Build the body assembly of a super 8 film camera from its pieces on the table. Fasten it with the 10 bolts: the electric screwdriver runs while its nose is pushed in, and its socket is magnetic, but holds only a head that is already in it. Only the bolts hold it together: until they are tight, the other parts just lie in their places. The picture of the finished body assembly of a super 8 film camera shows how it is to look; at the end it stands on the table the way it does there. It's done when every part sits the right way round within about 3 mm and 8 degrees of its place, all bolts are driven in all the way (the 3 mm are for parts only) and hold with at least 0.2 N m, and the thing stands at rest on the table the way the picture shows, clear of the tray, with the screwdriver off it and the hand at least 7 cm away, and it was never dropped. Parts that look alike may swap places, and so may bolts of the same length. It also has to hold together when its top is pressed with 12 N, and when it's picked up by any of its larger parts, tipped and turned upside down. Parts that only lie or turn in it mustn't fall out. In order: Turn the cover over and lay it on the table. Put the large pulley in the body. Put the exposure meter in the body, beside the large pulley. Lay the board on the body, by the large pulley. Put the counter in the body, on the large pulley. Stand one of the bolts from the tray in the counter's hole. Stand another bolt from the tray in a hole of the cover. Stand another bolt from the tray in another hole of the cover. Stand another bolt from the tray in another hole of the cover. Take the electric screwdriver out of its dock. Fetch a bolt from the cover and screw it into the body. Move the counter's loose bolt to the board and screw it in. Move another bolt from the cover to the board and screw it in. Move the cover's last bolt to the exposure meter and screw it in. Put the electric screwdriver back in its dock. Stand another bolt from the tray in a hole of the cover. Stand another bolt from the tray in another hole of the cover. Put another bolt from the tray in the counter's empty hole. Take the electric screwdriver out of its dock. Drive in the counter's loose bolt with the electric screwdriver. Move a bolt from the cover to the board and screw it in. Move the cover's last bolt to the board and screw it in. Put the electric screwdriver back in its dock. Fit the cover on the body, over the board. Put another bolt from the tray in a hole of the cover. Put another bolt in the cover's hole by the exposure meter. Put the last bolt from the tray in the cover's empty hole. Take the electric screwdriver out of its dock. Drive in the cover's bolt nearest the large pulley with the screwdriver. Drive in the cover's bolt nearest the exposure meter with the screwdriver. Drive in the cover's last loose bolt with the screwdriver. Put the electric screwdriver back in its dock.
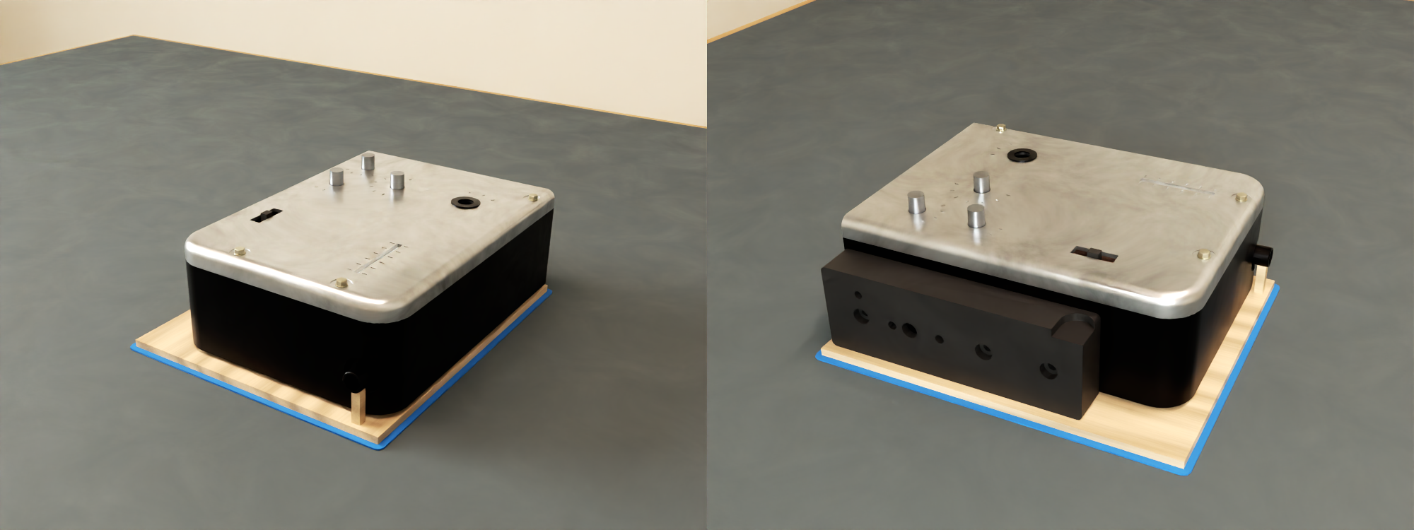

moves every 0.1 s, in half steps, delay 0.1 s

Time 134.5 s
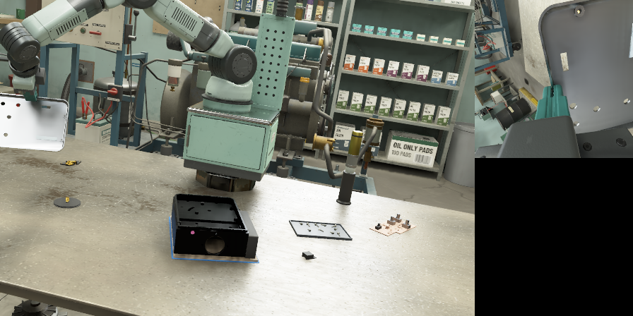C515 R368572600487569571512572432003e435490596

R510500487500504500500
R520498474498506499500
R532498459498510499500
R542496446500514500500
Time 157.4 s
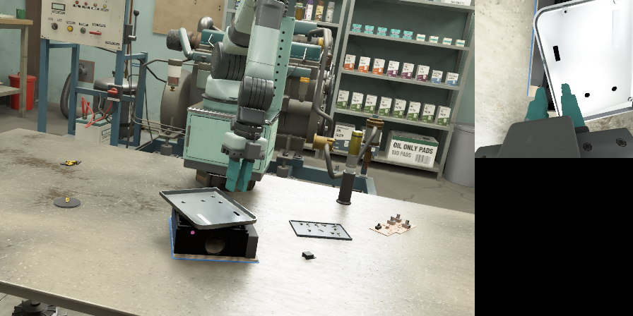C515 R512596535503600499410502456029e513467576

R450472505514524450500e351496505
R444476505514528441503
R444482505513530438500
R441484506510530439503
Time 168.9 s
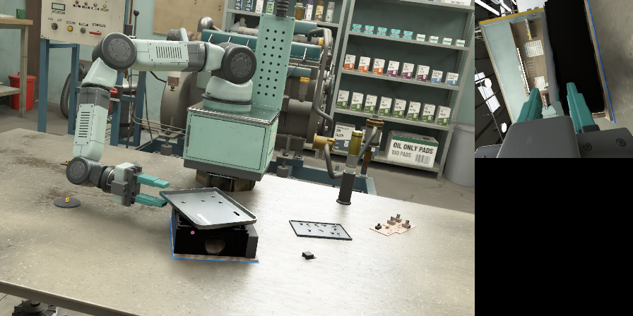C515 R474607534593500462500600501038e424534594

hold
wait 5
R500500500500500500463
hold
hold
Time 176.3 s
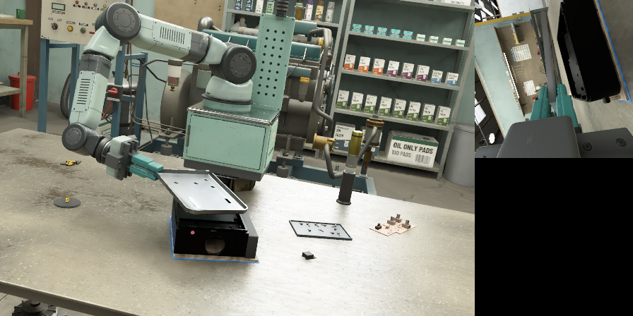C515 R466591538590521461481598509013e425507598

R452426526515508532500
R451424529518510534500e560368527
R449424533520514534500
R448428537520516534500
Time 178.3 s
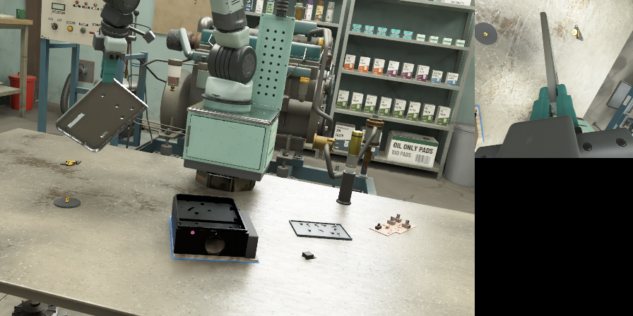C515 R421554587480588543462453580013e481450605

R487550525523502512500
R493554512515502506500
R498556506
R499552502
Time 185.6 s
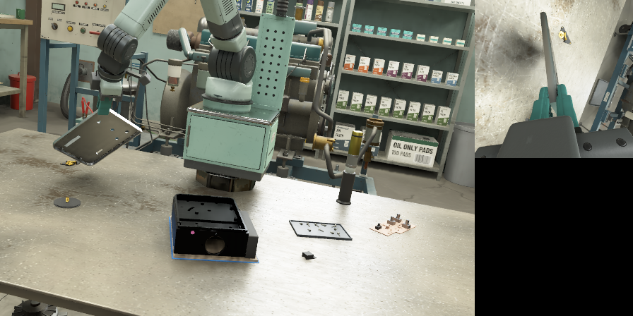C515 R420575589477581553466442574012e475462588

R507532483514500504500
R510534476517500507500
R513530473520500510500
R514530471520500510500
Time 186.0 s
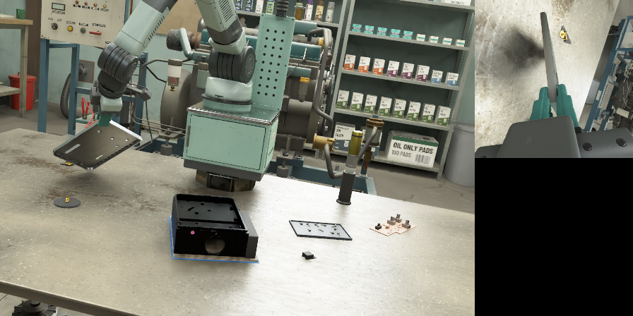C515 R422581585473574562469433567012e476471577

R514530471520500508500
R513530473520500508500
R513534473521498511500
R513536475521498511500
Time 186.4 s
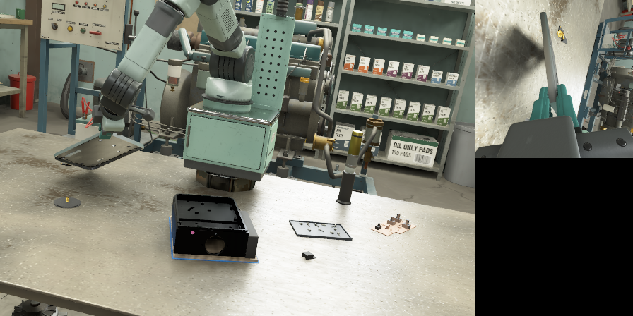C515 R425588579468562572474421556012e479484565

R513538475520500508500
R511540474520500508500e505572463
R510540476522500509500
R508538480521500511500
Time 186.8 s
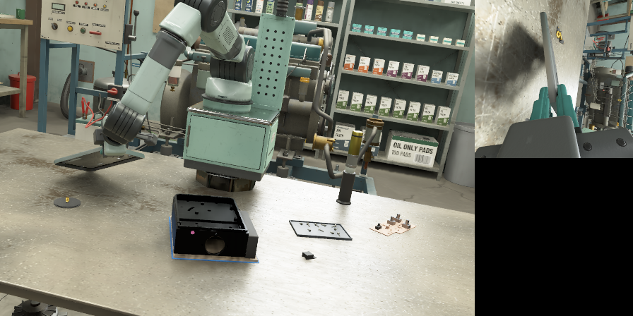C515 R428598573465546581480411542012e481500557

R508540480520500510500
R508542482521498511500
R506540485522498509500
R507540488520500508500
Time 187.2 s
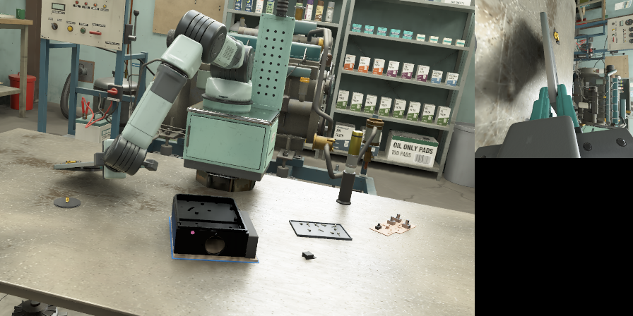C515 R429606570461533586486405529012e483519551

R504536491518500508500
R504534491518500508500
R501528492514500508500
R500522496510498506500
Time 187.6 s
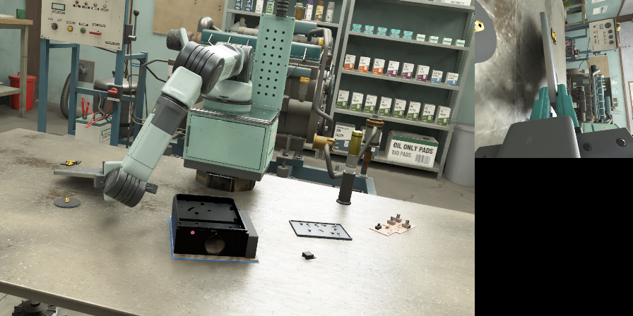C515 R430613568461520590491402518012e484534550

R501518498509498504500
R501514498506500502500
R501510498504500502500
R501508498504500502500
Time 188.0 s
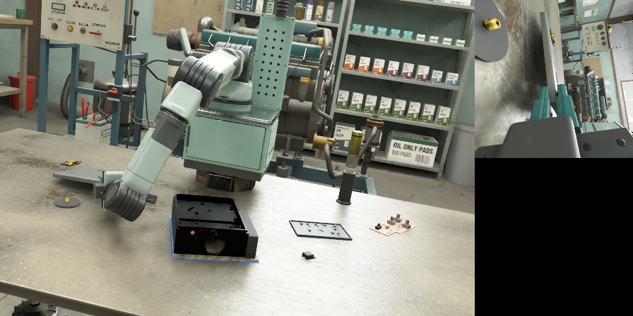C515 R430617567460515590493401513012e484541550

R501506498
hold
hold
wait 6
R500500500500500500530
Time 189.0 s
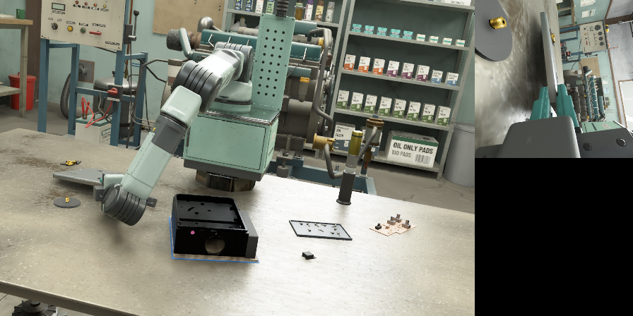C515 R430617567460514590494401512012e484542550

hold
hold
hold
hold
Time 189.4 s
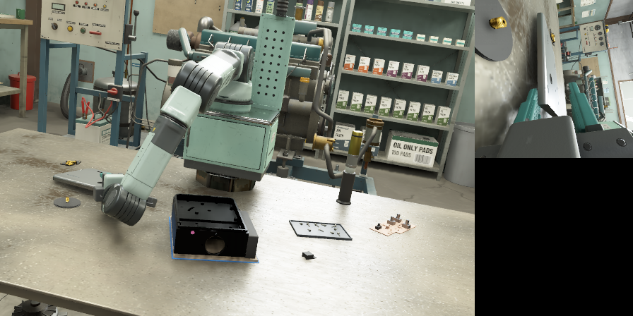C515 R430617567460514590494401512043e484542550

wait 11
R500500500498500499500
R502502501494500498500
R503506499491500496500
R503510499485500494500
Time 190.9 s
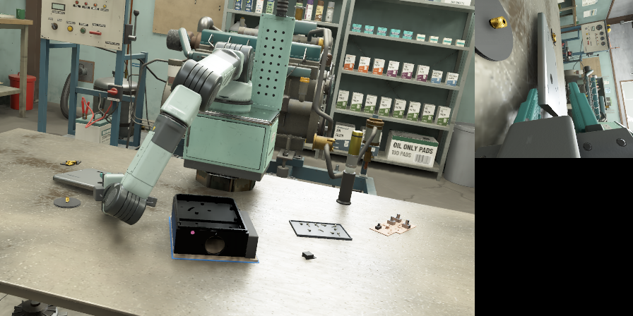C515 R430618567460517590493401515043e484540550

R503512499480500492500
R503508499475500487500
R502506496475500487500
R502504496474500489500
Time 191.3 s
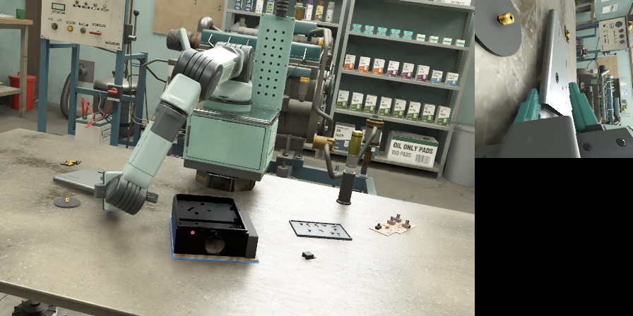C515 R431620567462536585484407532043e482530550

R501502498474502489500
R502502496474500489500
R502504496474500489500
R501504498475500487500
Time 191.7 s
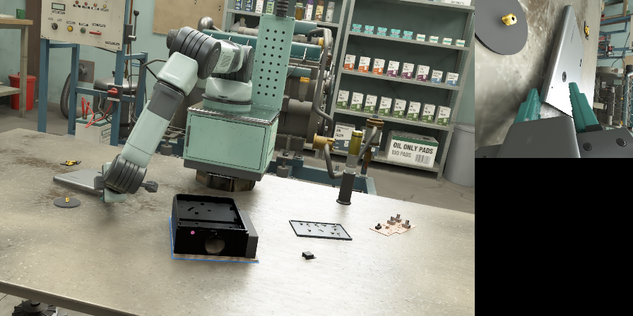C515 R431621566466554577477416549043e480519552

R501502498475500487500
R502504496474500489500
R502504496474500489500
R502504496475500487500
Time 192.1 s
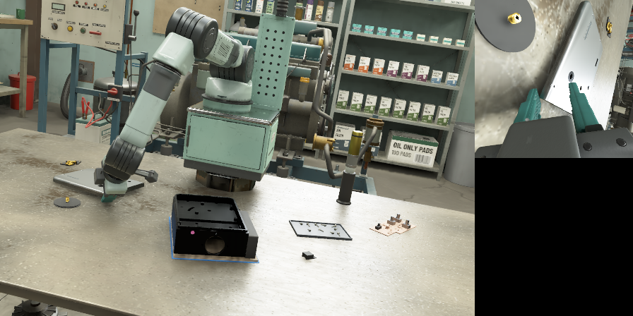C515 R431622565471571564470429564043e476508555

R502504496477500488500
R504500491482500492500
R505494487487500495500
R505486489491502496500
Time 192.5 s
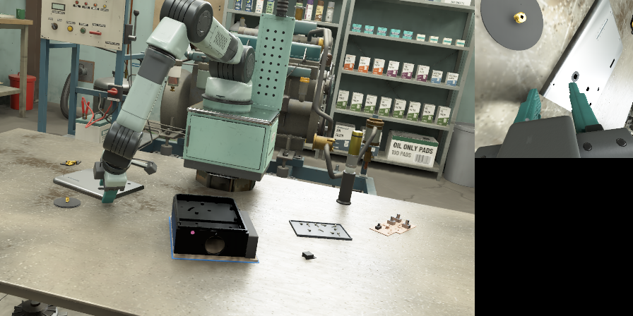C515 R432622564475580555466440573042e472502559

R504482491
R503484493
R502486494
R501492498
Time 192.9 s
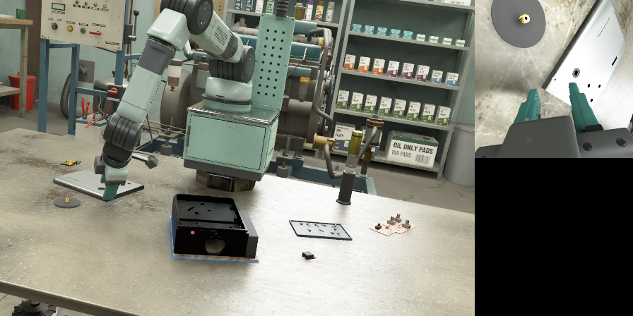C515 R433619562477582552466443575042e473498560

hold
hold
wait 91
R500498500
R500492500
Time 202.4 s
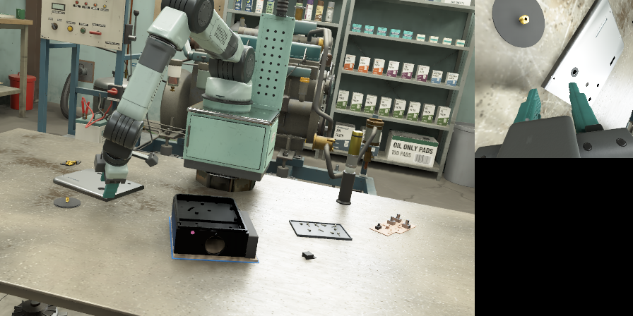C515 R433618562477582552466443575042e473498560

R500486500500498500503
R496476498496498498500e491476516
R489470495493498495491
R475478487485496489500
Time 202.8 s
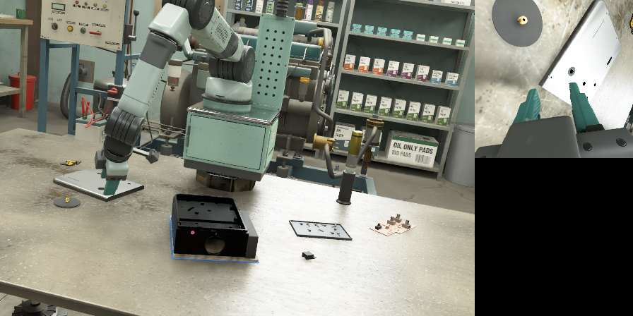C515 R432614562477583551465444575045e471493563

R461494479472492484479
R442516472460488477500
R433532468452484474496
R431536469452484474500
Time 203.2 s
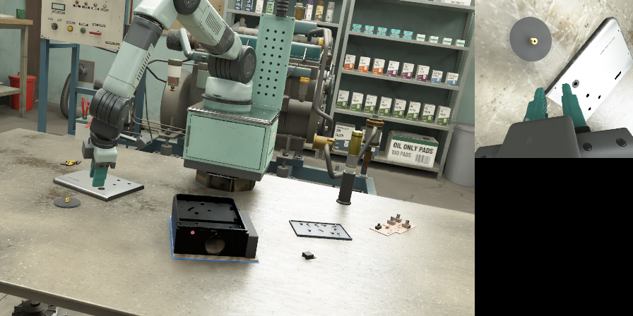C515 R423614557487595530453468582020e454490575

R441532471459486479500
R459522479469492485500
R470512488480494492500
R485506494489496495500
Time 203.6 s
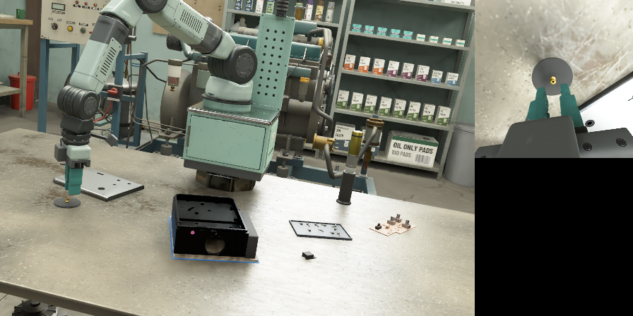C515 R412620552499600503444497583020e438494588

hold
hold
hold
hold
hold
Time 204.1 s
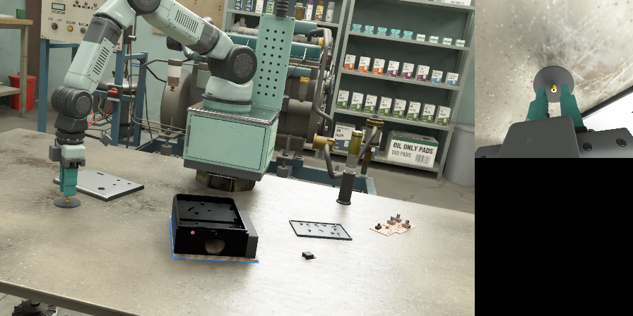C515 R411621551500600500443500582020e436495590

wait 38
R501504498
R501508498
R500514500
R500516500
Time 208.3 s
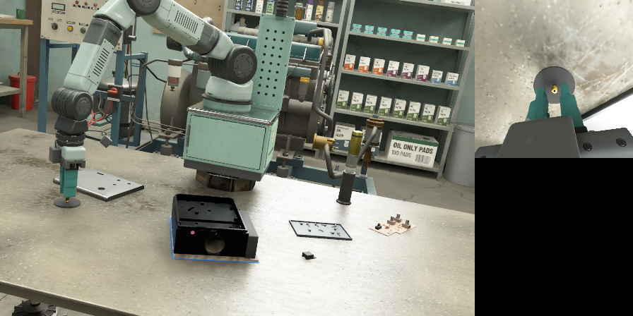C515 R411623551500600500443500582020e436496589

R502516501
R500514500
R500510500
R500506500
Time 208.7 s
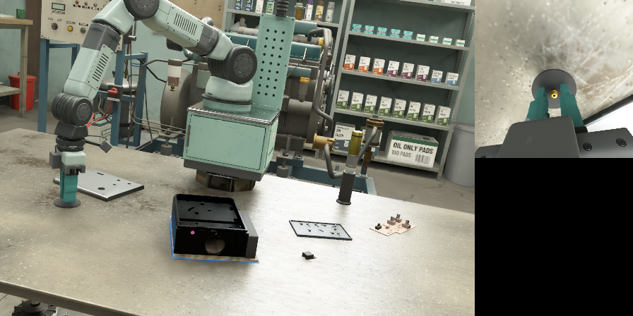C515 R411625551500600500443500582020e436498588

hold
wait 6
R500500500500500500495
hold
hold
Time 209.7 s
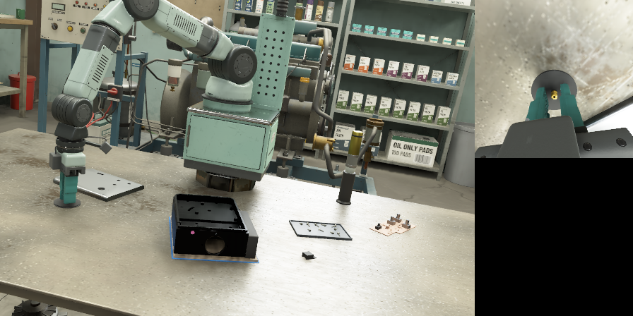C515 R411626551500600500443500582016e436498588

R500500500500500500495
hold
R500500500500500500497
hold
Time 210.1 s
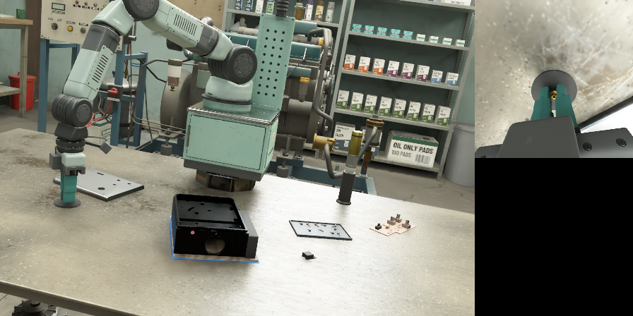C515 R411626551500600500443500582008e436498588

hold
hold
R500500500500500500497
R500500500500500500505
hold
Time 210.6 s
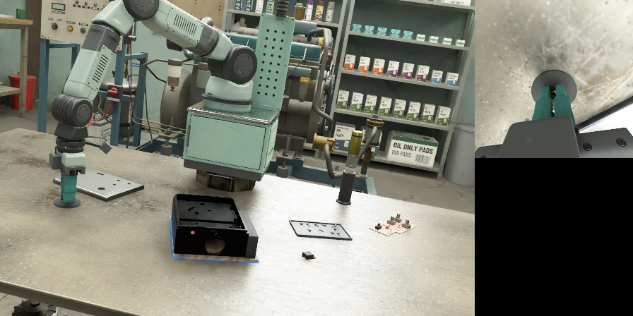C515 R411626551500600500443500582008e436498588

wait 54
R500498500
R500494500
R500484500
R499472502
R502456501
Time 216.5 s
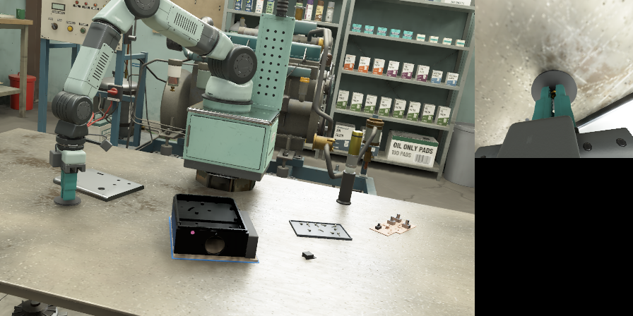C515 R411622551500600500443500582008e436496589

R503440497500498500500
R511432494500490500500
R521434491501480498500
R538440488501466498500
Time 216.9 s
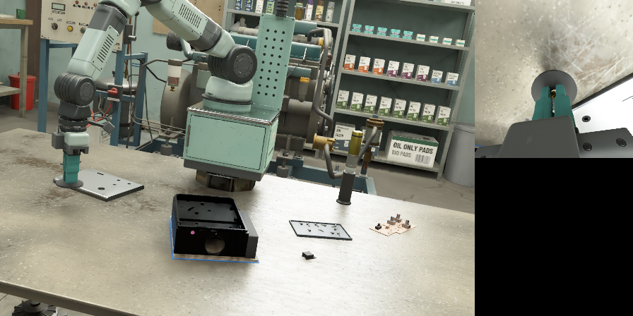C515 R414607550501600500434500575008e440486593

R552448485500456500500
R562458482500448500500e524464510
R566462478500442500500
R568468478500440500500
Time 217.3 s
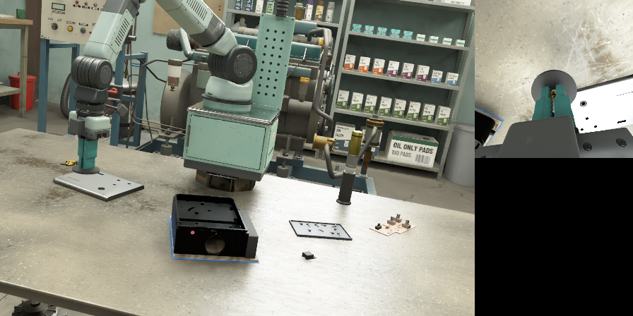C515 R426599546500600500413500549008e446477595

R572472478500438500500
R570480482503440499500
R573488481501438498500
R570494482500440500500
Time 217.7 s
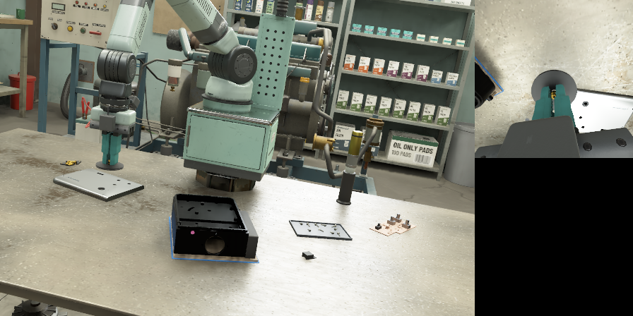C515 R443594542501600500400501498008e450473594

R575498481500438500500e513496490
R570500484500440500500
R569502485500440500500
R571500486500438500500
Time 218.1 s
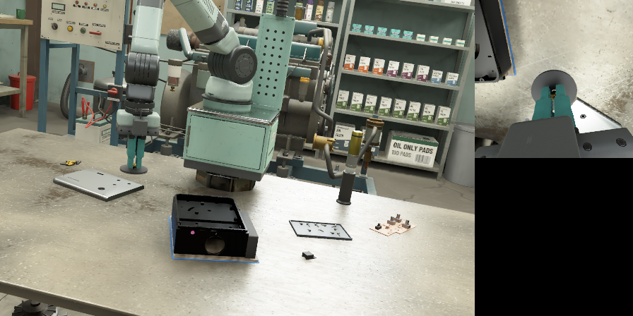C515 R457594539500600501409500459008e454473591

R573498487501438498500
R571498491501440498500
R570500492500440500500
R568506492498440499500
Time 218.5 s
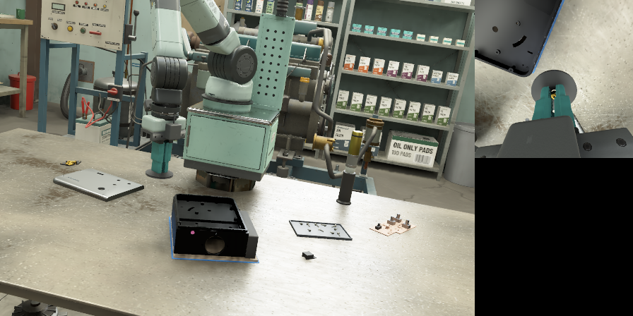C515 R472594537500600501436500423008e457473587

R573514491500438500500
R572520493500440500500e511522468
R574526494500440500500
R571530495498440499500
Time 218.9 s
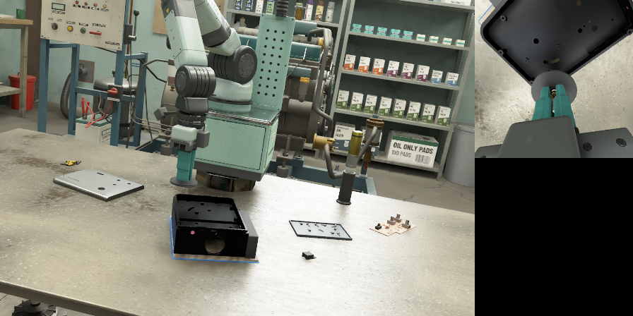C515 R488598535500600501477500403008e461477580

R564530496500444500500
R554528496500454500500
R538526496500468500500
R524522499501480498500
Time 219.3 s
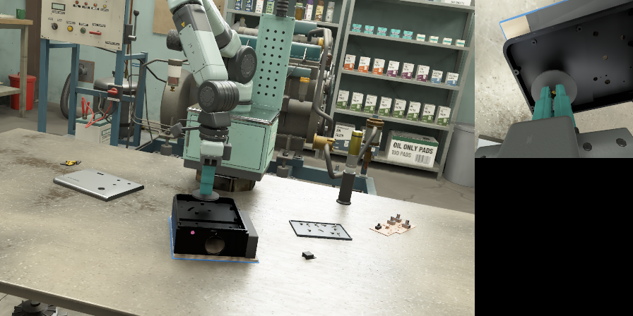C515 R499604534499600500512501401008e465482573

R509516499500490500500
R503510499
hold
hold
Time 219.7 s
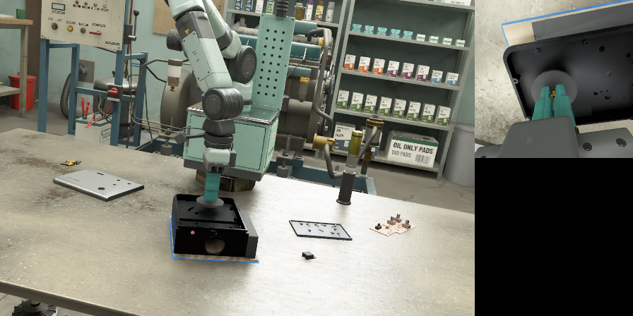C515 R501607534499600500516501401008e466484571

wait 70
R500502500
R502504501
R503506499499500497500
R503508499
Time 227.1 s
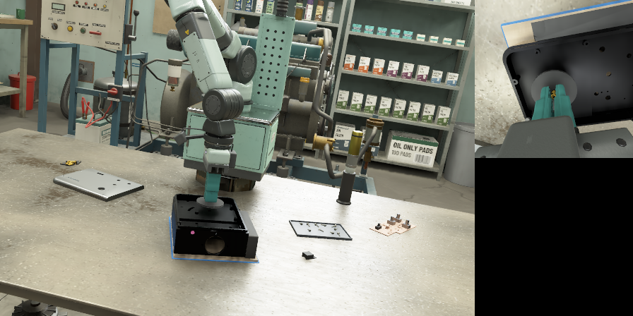C515 R501607534500600500516500401008e466485571

R500508500
R500510500
R500510500
R500510500
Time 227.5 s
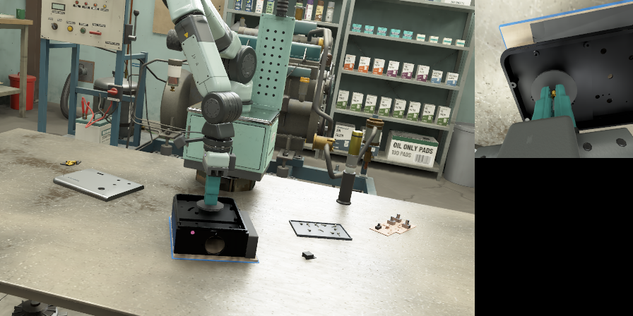C515 R501609534501600500517500401008e466486570

R498510499
R498510499
R500510500
R500508500
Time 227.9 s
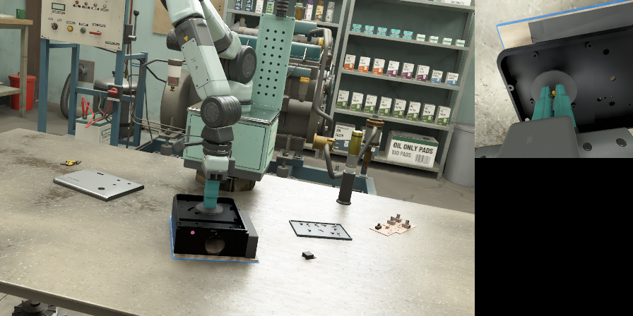C515 R501612534501600500516500401008e466487569

R500506500
R500500500
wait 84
R500500500500500500514
R500500500500500500509
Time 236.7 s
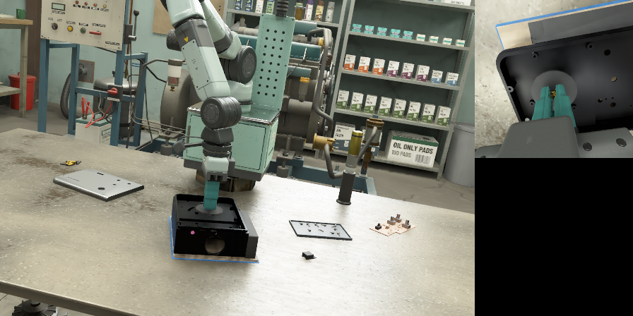C515 R501612534501600500516500401014e466487569

hold
hold
hold
hold
R500500500500500500505
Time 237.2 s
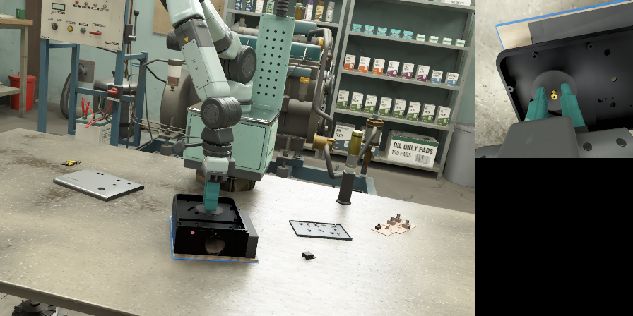C515 R501612534501600500516500401017e466487569

hold
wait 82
R501498498
R501494498
R500484500
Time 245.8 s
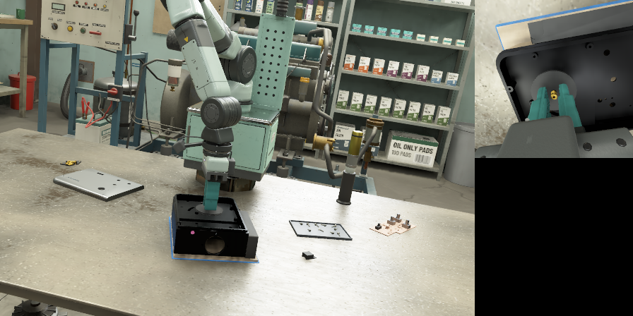C515 R501611534501600500516500401017e466487569

R501476503
R504464500500504500500
R512458496500510500505
R531452487500518500500
